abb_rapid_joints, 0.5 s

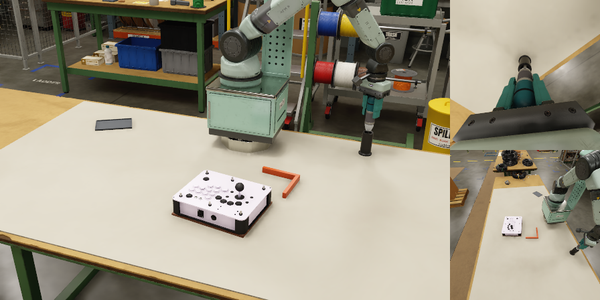R joints -77 43 26 107 -30 37 -28, -59 439 162, 0 0 -100, -50 -87 0, 33. Camera 1645 509 829, -84 -31 -45, -34 94 0
MoveAbsJ [-77.4,43.2,26.3,106.7,-30.3,37.1,-27.8], vmax, fine, tool0;
g_MoveTo 33.3;

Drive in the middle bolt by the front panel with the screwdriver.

MoveAbsJ [-73.1,35.5,31.2,105.3,-25.1,46.1,-31.6], vmax, fine, tool0;
g_MoveTo 0.0;
